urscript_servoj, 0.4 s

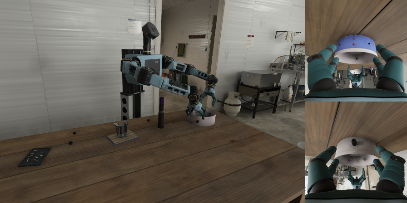R joints 85 27 -105 71 -54 55 19, 538 -31 861, -8 57 -82, -99 -14 0, 90, tips 19 -53 131, 19 53 131, -19 53 131, -19 -53 131. L joints 50 65 -61 91 -74 66 22, 495 255 864, 9 -57 -81, 99 14 1, 90, tips 19 53 131, 19 -53 131, -19 -53 131, -19 53 131. Torso joints 681. Base. Camera 1016 -1144 1320, -59 75 -30, 78 62 2
servoj([1.4795, 0.4720, -1.8407, 1.2307, -0.9404, 0.9534, 0.3399]) # right
rq_move(50) # right
set_thumb([0.019, -0.053, 0.131]) # right
set_index([0.019, 0.053, 0.131]) # right
set_middle([-0.019, 0.053, 0.131]) # right
set_ring([-0.019, -0.053, 0.131]) # right
servoj([0.8801, 1.1314, -1.0649, 1.5903, -1.2835, 1.1570, 0.3859]) # left
rq_move(50) # left
set_thumb([0.019, 0.053, 0.131]) # left
set_index([0.019, -0.053, 0.131]) # left
set_middle([-0.019, -0.053, 0.131]) # left
set_ring([-0.019, 0.053, 0.131]) # left
set_torso([0.681])
set_base([0.000, 0.000, 0.0000])

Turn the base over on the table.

servoj([1.4575, 0.4575, -1.8422, 1.2097, -0.9429, 0.9416, 0.3268]) # right
rq_move(49) # right
servoj([0.8645, 1.1126, -1.0742, 1.5788, -1.2953, 1.1333, 0.3795]) # left
rq_move(64) # left
set_thumb([0.019, 0.050, 0.132]) # left
set_index([0.019, -0.046, 0.132]) # left
set_middle([-0.019, -0.046, 0.132]) # left
set_ring([-0.019, 0.047, 0.132]) # left
set_base([0.000, 0.000, 0.0001])
